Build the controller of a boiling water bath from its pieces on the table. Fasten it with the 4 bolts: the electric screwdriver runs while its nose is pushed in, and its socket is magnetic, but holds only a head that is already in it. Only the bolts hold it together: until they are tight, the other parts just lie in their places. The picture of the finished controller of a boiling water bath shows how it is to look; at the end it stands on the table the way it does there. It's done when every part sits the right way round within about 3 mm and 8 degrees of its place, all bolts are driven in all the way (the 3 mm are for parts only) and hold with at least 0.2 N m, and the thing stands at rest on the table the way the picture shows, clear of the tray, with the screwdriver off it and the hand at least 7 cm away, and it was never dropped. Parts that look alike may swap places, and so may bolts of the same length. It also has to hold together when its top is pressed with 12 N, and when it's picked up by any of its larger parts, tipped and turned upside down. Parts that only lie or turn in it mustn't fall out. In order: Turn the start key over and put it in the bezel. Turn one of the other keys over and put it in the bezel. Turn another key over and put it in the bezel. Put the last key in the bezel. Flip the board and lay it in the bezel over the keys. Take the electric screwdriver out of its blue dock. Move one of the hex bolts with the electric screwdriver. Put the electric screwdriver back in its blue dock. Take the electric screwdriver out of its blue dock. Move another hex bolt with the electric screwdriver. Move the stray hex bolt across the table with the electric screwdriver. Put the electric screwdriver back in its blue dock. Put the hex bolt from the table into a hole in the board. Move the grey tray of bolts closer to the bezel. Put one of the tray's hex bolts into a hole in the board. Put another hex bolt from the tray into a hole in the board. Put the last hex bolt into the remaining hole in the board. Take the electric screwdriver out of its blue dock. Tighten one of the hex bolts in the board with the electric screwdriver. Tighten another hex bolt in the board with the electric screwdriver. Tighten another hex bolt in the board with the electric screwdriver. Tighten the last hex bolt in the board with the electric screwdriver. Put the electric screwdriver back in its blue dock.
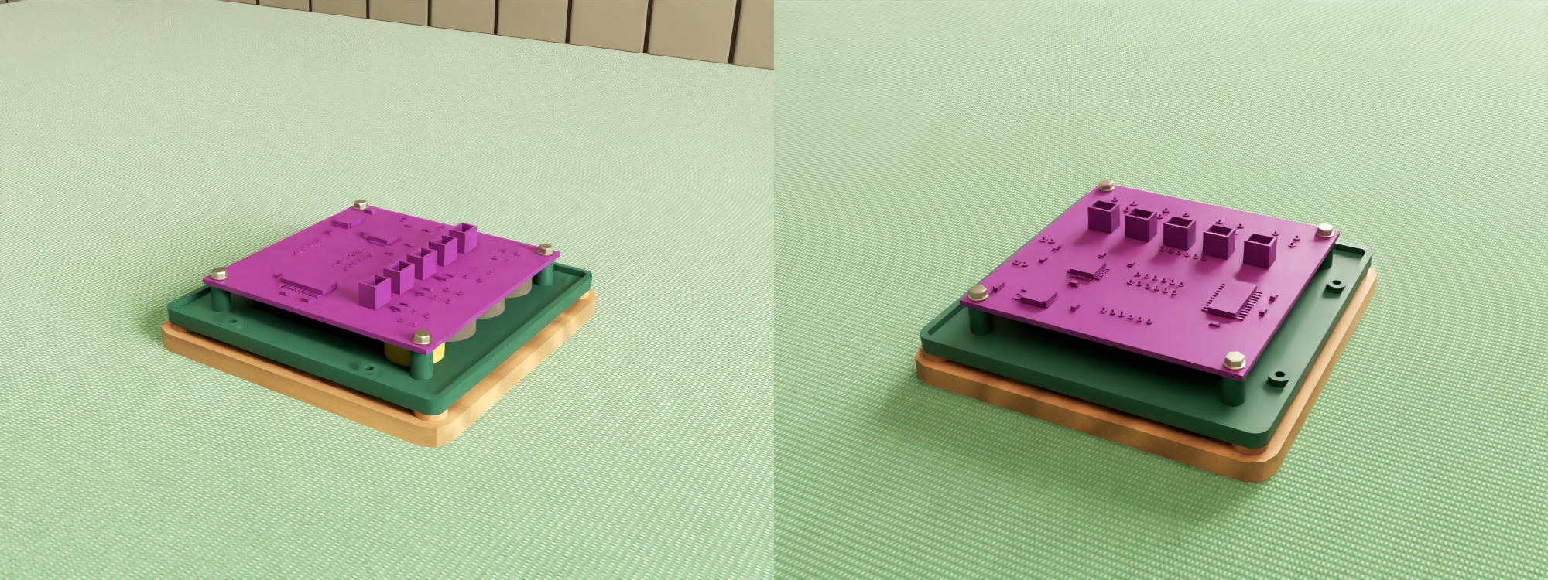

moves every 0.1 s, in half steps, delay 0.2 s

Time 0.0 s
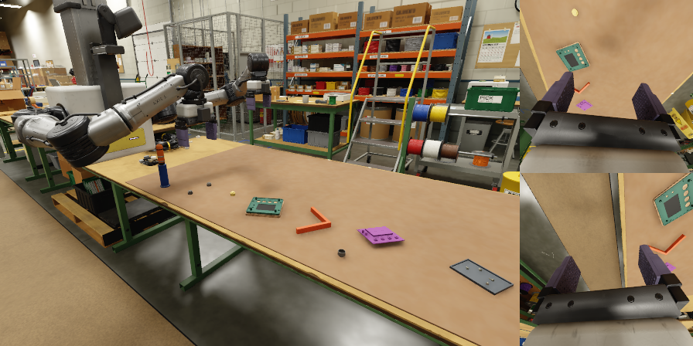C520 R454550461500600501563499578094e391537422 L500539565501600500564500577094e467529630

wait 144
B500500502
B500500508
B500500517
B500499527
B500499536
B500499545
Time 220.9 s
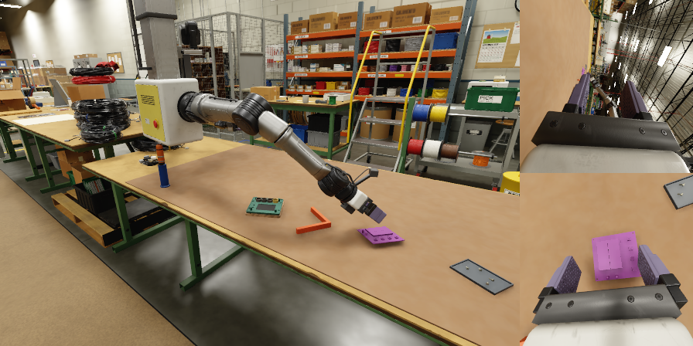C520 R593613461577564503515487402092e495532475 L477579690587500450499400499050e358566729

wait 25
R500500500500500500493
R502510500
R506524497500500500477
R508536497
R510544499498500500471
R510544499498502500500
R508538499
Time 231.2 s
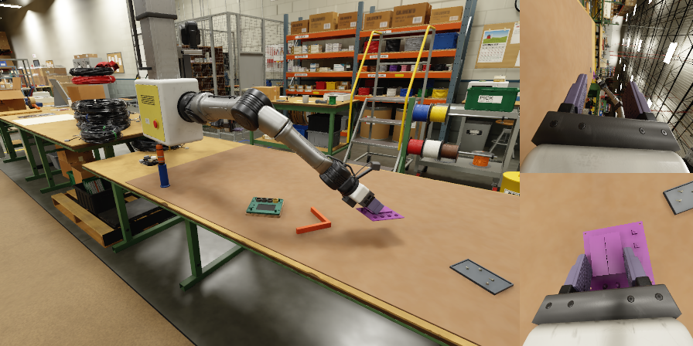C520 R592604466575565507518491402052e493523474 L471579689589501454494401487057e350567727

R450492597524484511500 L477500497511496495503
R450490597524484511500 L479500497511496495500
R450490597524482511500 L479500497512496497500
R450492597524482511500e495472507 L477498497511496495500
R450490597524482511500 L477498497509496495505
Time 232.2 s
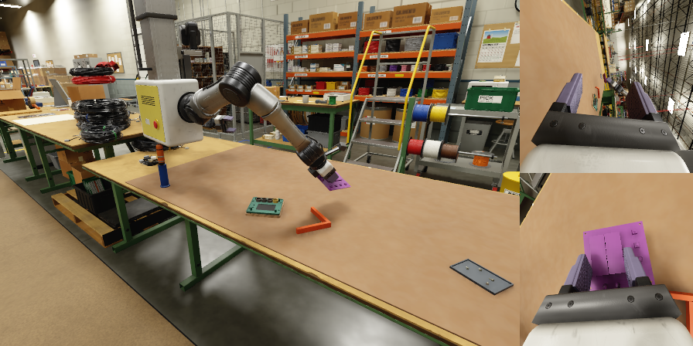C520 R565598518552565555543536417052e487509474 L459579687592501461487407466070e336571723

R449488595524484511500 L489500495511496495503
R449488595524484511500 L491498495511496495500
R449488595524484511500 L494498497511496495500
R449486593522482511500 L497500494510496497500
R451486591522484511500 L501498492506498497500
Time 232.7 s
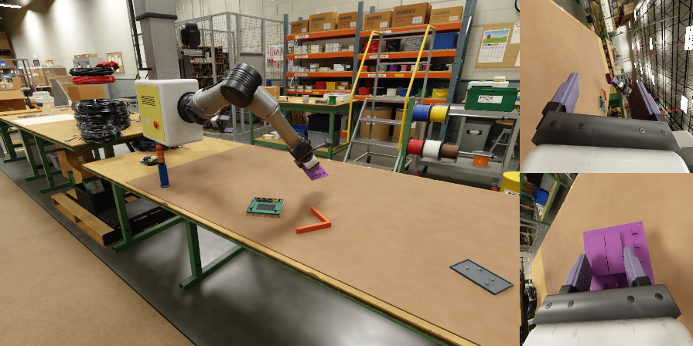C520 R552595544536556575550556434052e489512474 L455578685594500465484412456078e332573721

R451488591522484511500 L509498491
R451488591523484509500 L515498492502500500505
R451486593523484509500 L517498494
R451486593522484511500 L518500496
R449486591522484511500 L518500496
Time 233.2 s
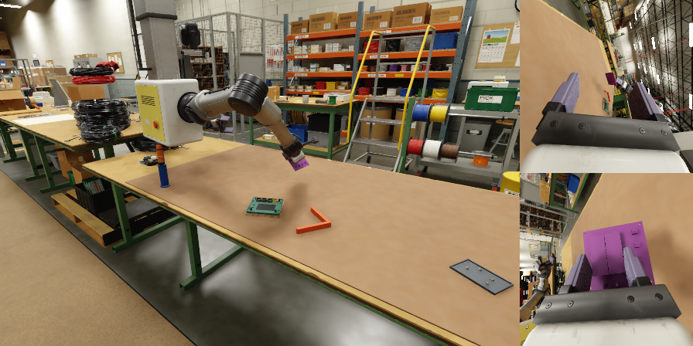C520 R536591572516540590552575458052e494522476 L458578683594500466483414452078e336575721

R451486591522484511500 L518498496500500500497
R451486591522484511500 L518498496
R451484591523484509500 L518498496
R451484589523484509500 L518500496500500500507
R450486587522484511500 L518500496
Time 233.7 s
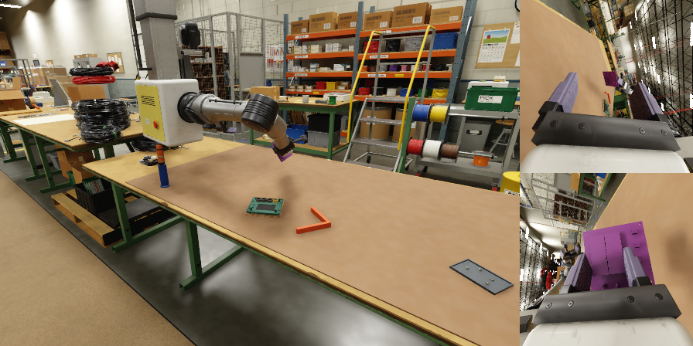C520 R522587597499521598548586482052e505538483 L463578682594500466483414452082e341576722

R451484589522484511500 L518500496
R451484589521484509500 L518498496
R450486587522484511500 L518498496
R452486587522484511500 L518500496
R452486587522484511500 L518500496
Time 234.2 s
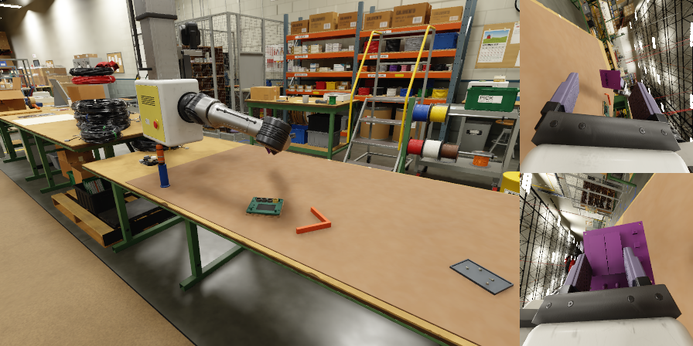C520 R510583619484502599540591505052e515559498 L467577681594500466482414452080e347577723

R451486589522484511500 L518498496
R451486589521486509500 L518498496
R453484589521486509500 L518498496
R452484587522484511500e507554604 L518500496
R454484582521484509500 L518500496
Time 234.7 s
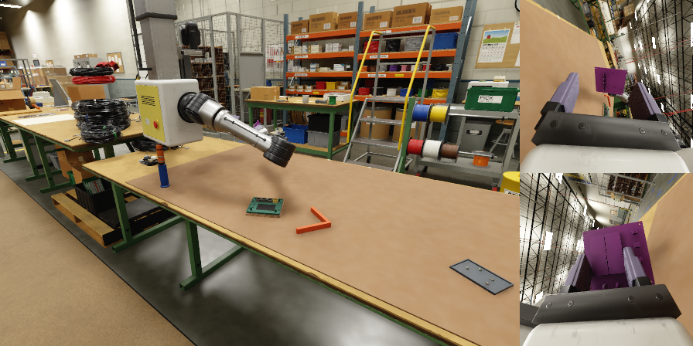C520 R495579646469478592527591531052e519579522 L473577680594500466482414452080e353577724

R464488565517488508500 L514498496
R473494544511492507500 L508498497
R486498520 L504500498
hold
hold
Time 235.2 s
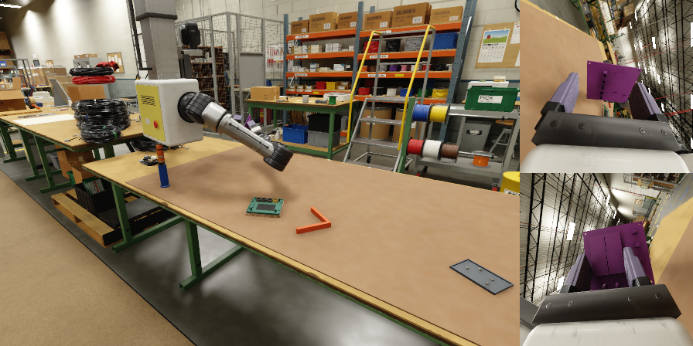C520 R486576661462463585517587545052e519588542 L476577679594500466483414452080e356578724

R502500500
hold
hold
hold
hold
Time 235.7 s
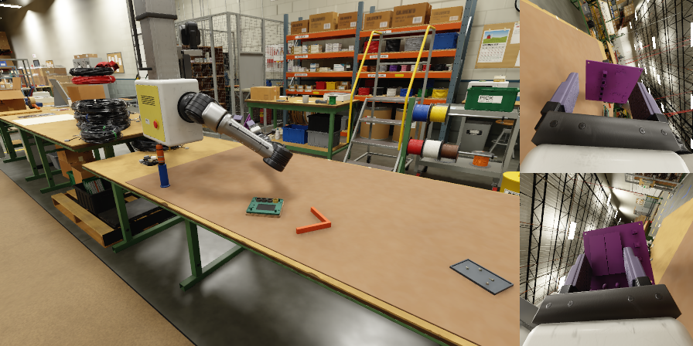C520 R486576661462464585517588545052e519588542 L476577679594500466483414452080e356578724

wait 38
L500500500500500500490
L504502498
L507502493498500500474
L513504490
L515504488498500500464
L515504488
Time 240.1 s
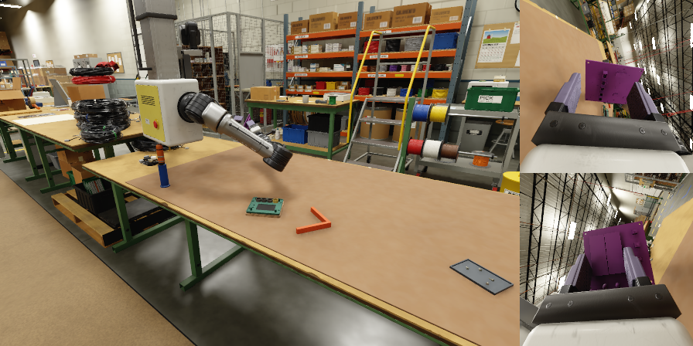C520 R486576661462464585517588545052e519588541 L478578677594499466483413453061e358579724

L513504488500500500466
L515504488
L517504488498502500479
L519504490
L519502492
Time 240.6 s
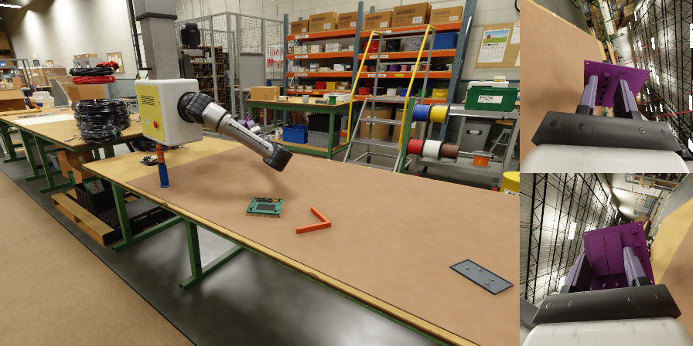C520 R486576661462464585517588545052e519588541 L482579674594499465482413454017e363581723

L517500494
L512500497
L506500499
hold
hold
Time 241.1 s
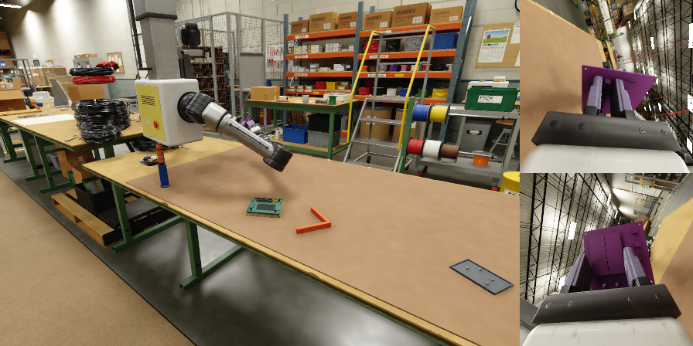C520 R486576661462464585517588545052e519588541 L485579673594499465482413454017e367582722

L500500500500500500483
hold
hold
hold
hold
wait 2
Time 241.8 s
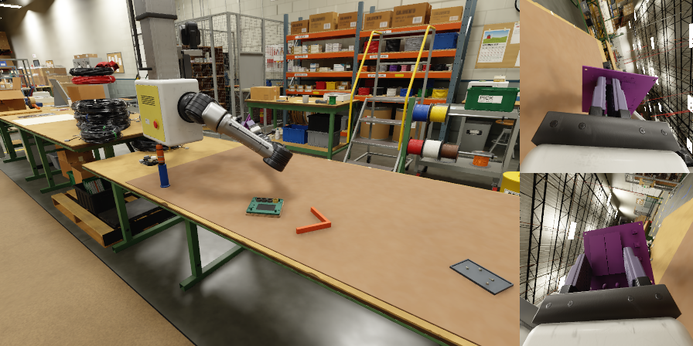C520 R486576661462463585517588545052e519588541 L485579673594499465482413454008e367582722

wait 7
R500500500500500500514
R500500500500500500509
hold
hold
hold
hold
hold
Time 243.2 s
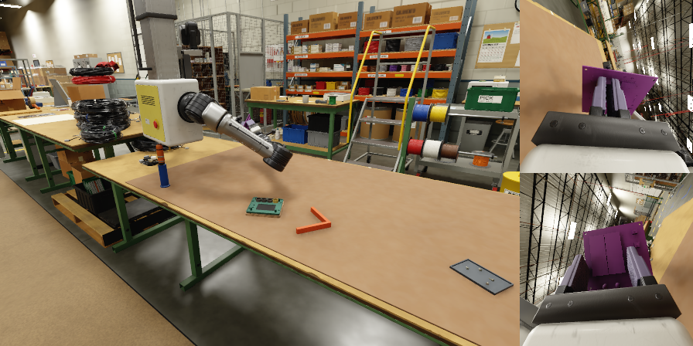C520 R486576661462463585517588545061e519588541 L485579673594499465482413454007e367582722

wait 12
R508500497
R517500494500500500505
R533498488e515474488
R548494484500500500506
R568490477
R581486472500500500509
R575486473
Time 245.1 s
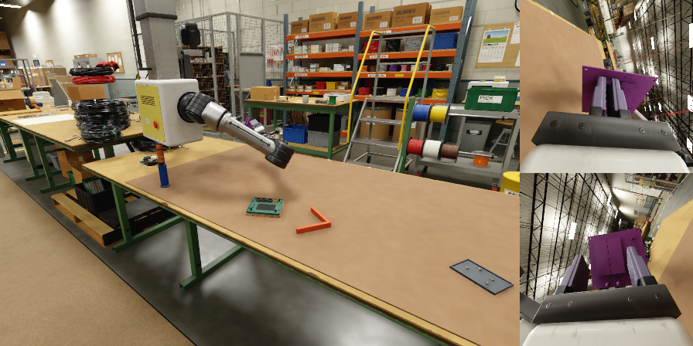C520 R497575658463463585517588545067e522580537 L485579673594499465482413454007e367582722

R558488481
R533492490
R512498497
hold
hold
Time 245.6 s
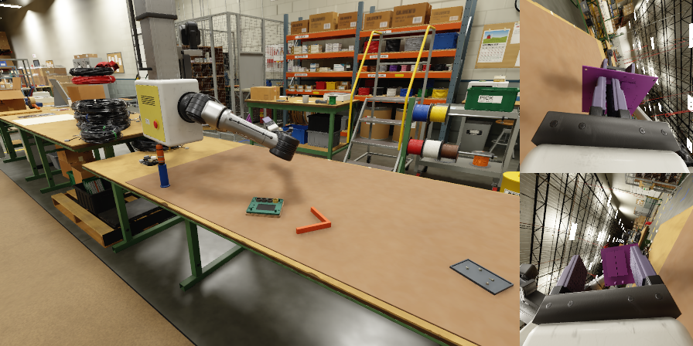C520 R510572653462463585517588545070e525574533 L485579673594499465482413454007e367582722

hold
hold
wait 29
B500500499
B500500496
B500500492
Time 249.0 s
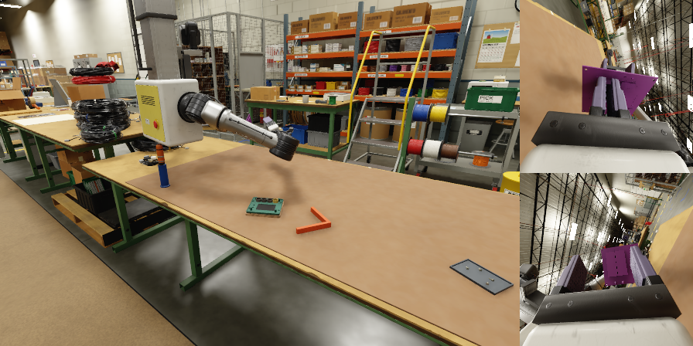C520 R510572653463463585517588545070e525574533 L485579673594499465482413454007e367582722

B500500488
B501500484
B501500480
B501501476
B502501472
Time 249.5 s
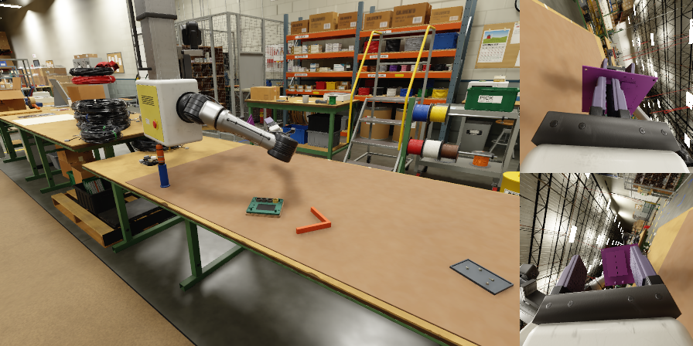C520 R514572647467463587519588544070e522574527 L490579668592499460480413455007e374582724

B502500468
B502500464
L502500498 B503501460
B503501456
B504501453
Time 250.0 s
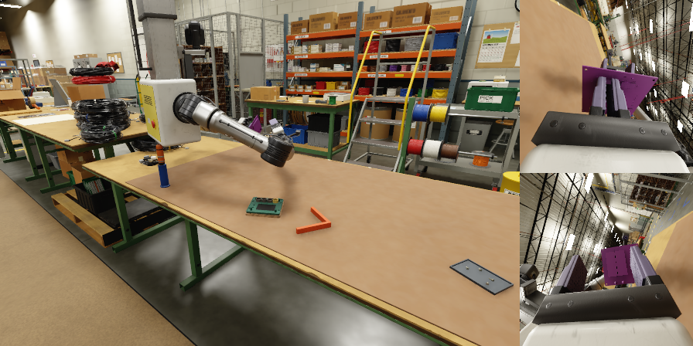C520 R521572632478463591525588541070e514574512 L500579656586499449474413458007e392582726

B505502450
B505503446
B505503443
B506503440
B507504437
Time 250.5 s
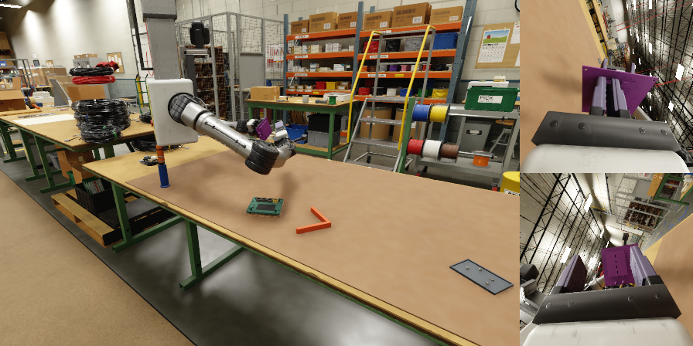C520 R528572609497463593533588536070e498574493 L513579637574499433467413464007e421582726

B508505434
B509506432
B509508429
B509509427
B509509425
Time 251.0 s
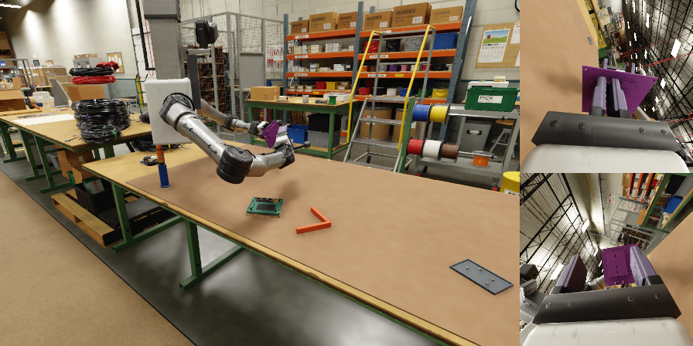C520 R532572579520463591541588526070e473574474 L524579610555499417459413474007e457582720

B509510422
B509512420
B509514419
B509515417
B508516417
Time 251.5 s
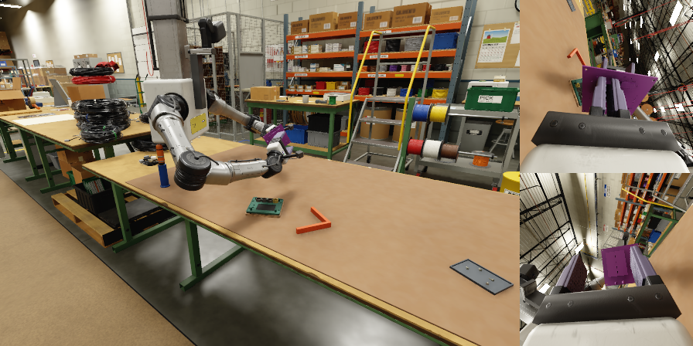C520 R526572548546464581546588513070e439574465 L527579579528499404453413487007e496582704

B507517416
B507518414
B506518414
B504519413
B502520413
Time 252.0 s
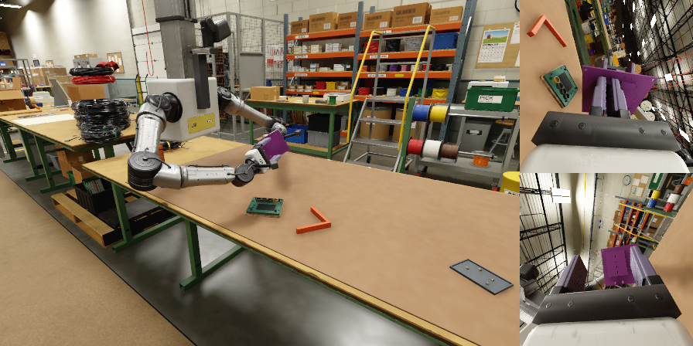C520 R509572520569463562548588498070e399574469 L520579550496499400451413503007e531582677

B502520413
B501520413
B499520413
B497519413
B496518415
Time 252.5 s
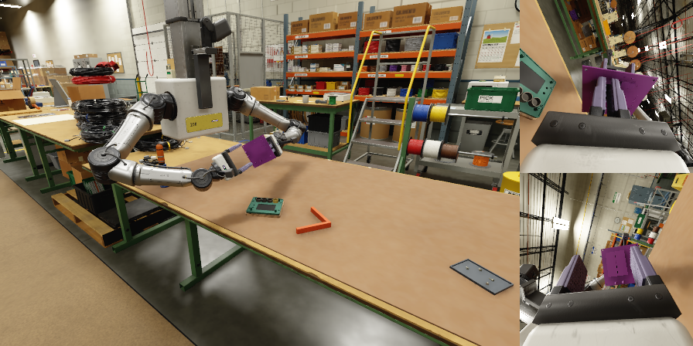C520 R481572502586463536545588482070e361574490 L502579526463499407455413519007e553582643

B496518415
B495517417
B493516418
B493515420
B493514421
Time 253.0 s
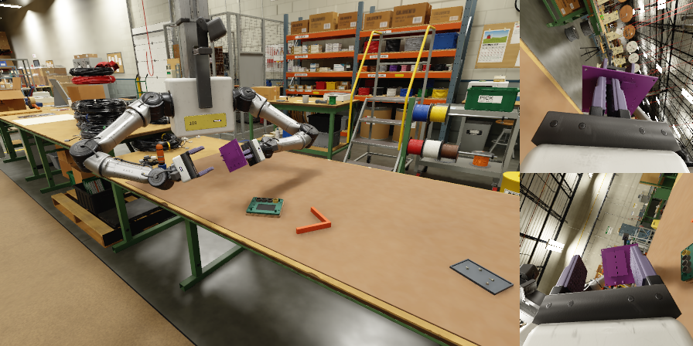C520 R447572496593463507537587469070e329574522 L474579512436499423463413532007e560582607

B492512423
B492510424
B492509426
B493508429
B493507432
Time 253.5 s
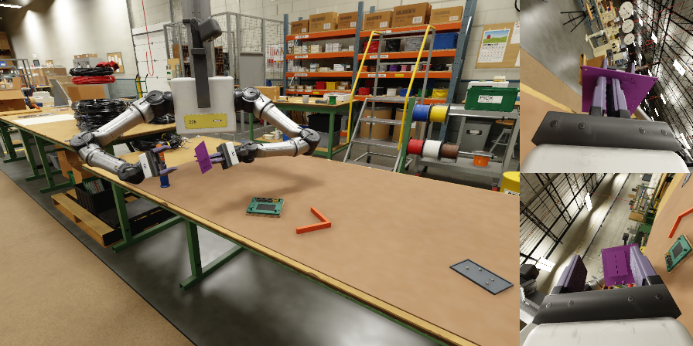C520 R413572501591463480526588459070e308574561 L444579510416499445474413541007e554582575

B493506434
B493506437
B494504440
B495503443
B495503447
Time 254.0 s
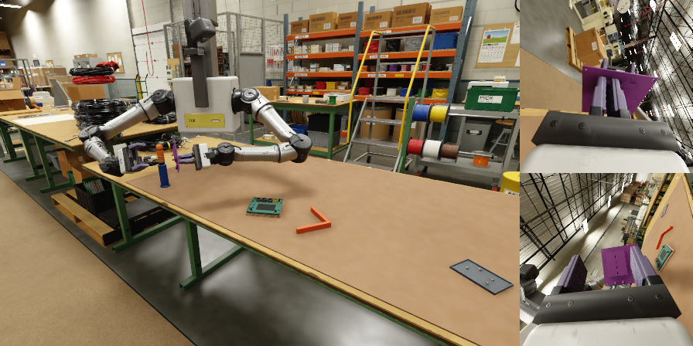C520 R385572513583463458515588454070e298574597 L417579514405499467485413547007e539582550

B495502451
B496502454
B497502457
B497501460
B498500464
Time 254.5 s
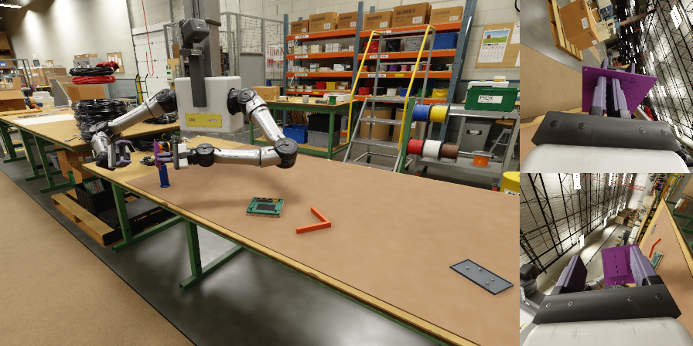C520 R365572527574463443507588452070e294574624 L396579521401499485494413549007e523582534

B498501468
B499501473
B499500476
B499500480
B499500484
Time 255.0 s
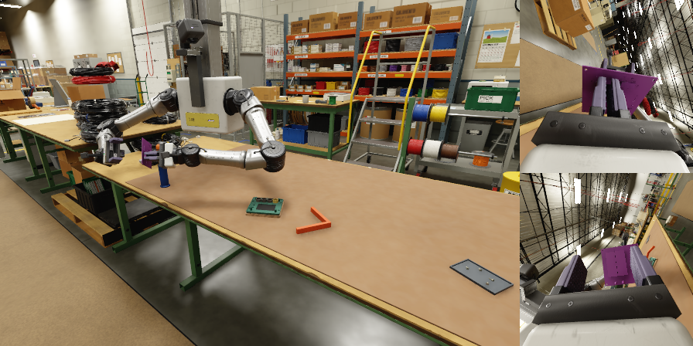C520 R353572536567463435501588452070e294574642 L383579527400499497499413549007e511582526

B499500489
B500500493
B500500496
hold
L500500500
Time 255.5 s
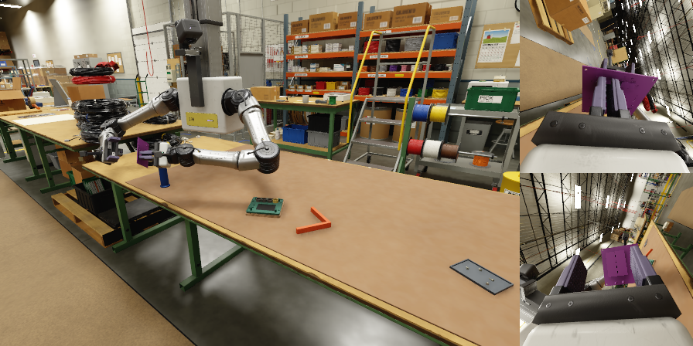C520 R349572540564463433499588452070e295574648 L379579530400499501501413549007e507582523

hold
hold
hold
hold
hold
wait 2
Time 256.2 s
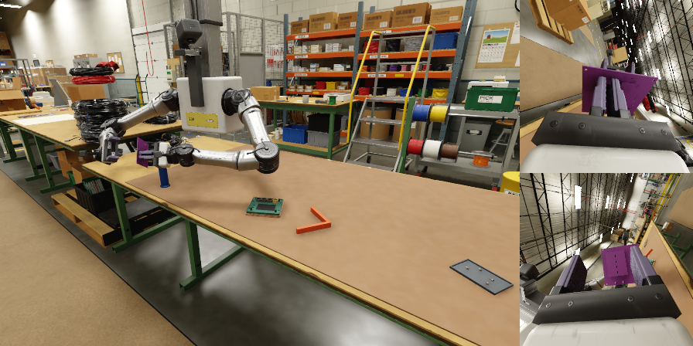C520 R349572540564463432499588452070e295574648 L379579530400499501501413549007e507582523

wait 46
R499494506502498502500 L513510488505496495500
R496488515505496505500 L527522472511488491500
R495484521507494509500 L541534459518482486500
R493480525507492511500 L550544449522480483500
R492476529509492511500 L556546447524478481500
R492476529509492511500 L558546448524476481500
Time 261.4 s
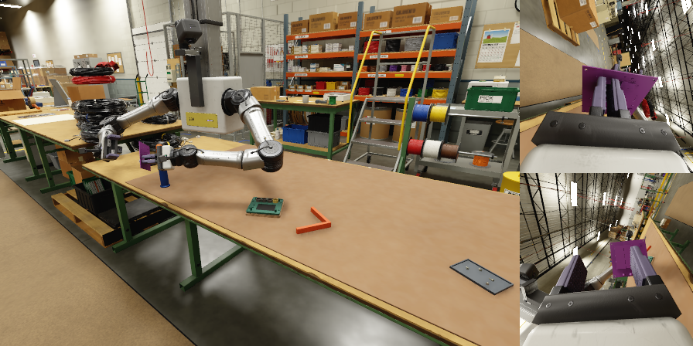C520 R348569543568469433497589455070e292567651 L386585523401508492490409539007e515579524

R494476529510492513500 L563546452524476481500
R492476531510490513500 L567548455526476481500
R492476531509490511500 L569544457524476481500
R494476529509492511500 L572540461524476481500
R492474529507492511500 L574536465524476481500
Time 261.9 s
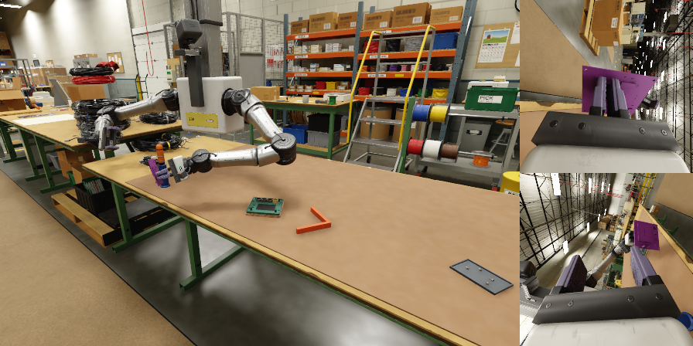C520 R345562553576484438489592463070e288554659 L405599508409531473465407510007e527572527

R492474529507490511500 L575532469524478479500
R492476529510490513500 L579528472524476479500
R492476529510492513500 L584524475524476481500
R492476529509492511500 L584522481524476481500
R492476529509490511505 L585516485524476481500
